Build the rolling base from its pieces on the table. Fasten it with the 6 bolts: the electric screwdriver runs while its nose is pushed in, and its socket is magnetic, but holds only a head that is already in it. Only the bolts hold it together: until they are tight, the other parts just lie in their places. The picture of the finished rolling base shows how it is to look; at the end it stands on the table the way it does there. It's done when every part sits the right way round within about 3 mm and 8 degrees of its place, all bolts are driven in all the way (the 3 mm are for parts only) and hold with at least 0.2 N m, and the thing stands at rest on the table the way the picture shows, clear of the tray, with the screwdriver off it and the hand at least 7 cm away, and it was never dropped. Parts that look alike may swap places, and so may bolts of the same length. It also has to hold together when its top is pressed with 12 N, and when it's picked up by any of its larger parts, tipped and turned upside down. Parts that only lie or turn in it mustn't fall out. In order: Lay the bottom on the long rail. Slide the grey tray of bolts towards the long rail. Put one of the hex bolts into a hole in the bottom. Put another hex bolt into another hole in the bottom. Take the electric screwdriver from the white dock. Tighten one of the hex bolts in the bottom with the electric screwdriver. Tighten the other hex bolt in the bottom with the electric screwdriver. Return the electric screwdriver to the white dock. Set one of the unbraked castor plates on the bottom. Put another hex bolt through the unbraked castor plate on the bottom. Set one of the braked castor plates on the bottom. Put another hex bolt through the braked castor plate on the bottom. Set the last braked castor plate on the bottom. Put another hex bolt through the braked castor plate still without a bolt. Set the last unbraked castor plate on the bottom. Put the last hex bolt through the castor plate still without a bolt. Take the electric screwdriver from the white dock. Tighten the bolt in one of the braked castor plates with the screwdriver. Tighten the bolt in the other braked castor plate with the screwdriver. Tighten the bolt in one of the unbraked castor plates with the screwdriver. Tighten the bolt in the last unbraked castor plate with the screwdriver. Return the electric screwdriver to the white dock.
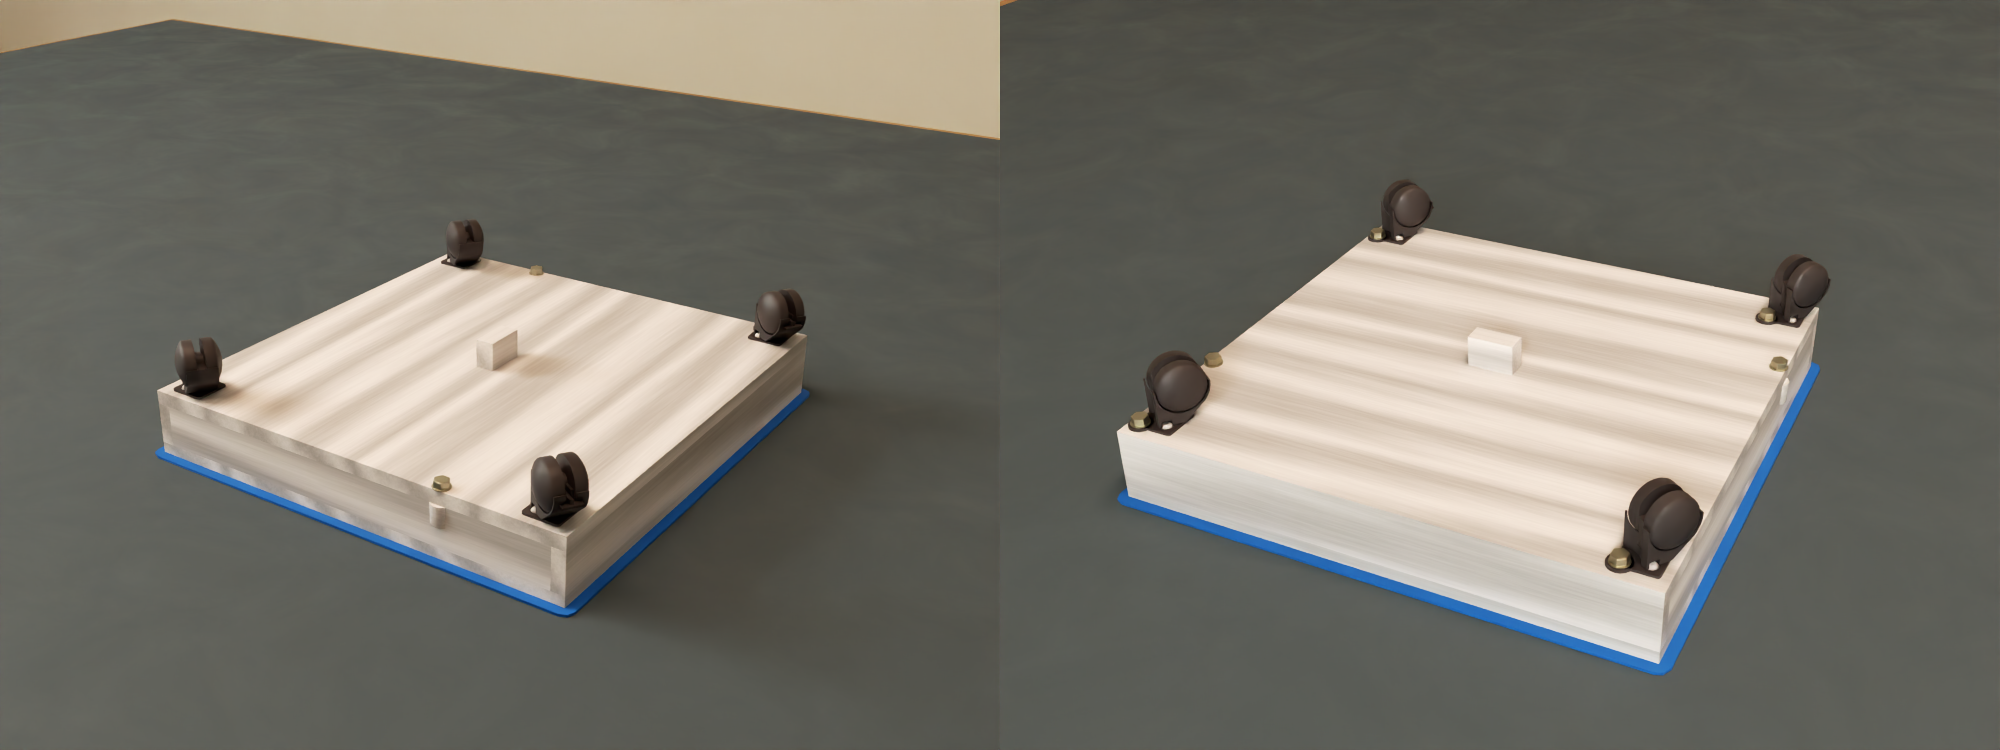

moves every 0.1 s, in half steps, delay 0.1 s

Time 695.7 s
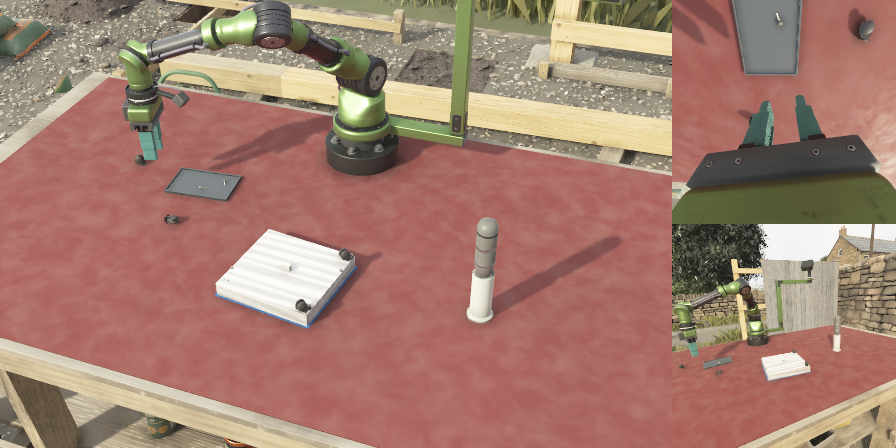C536 R395755669502600499490499401033e468674649

R440520579499510496500
R447530573499510496500
R463536554500508498500
R481534530502506500500
R492522510500504500500
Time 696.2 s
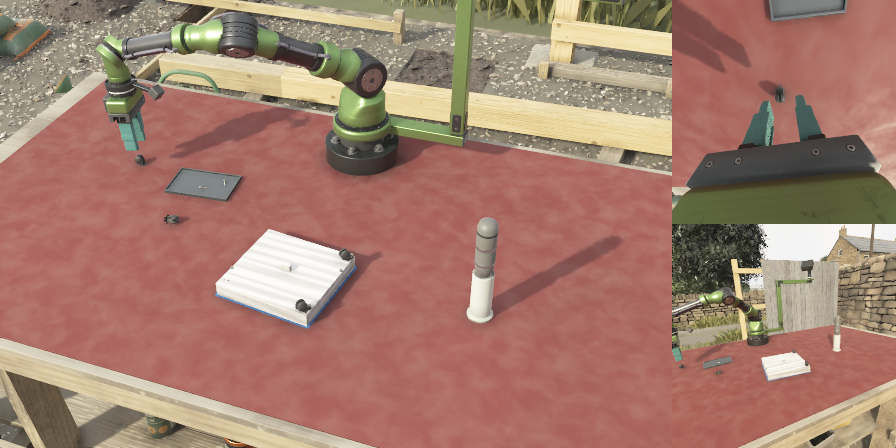C536 R382763687506600498481499402033e449685662

R496508503
R500502500
hold
hold
hold
hold
